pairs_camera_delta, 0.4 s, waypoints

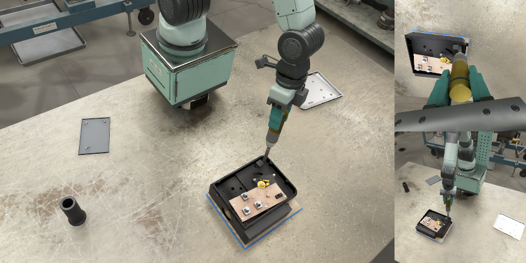R 213 -31 773, -1 69 72, 63 -55 54, 33. Camera 829, 8 -60 -80

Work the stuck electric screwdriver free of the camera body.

position x=+2 y=+0 z=+0 rotation rx=+0.8 ry=-0.9 rz=+0.9 grip=-33
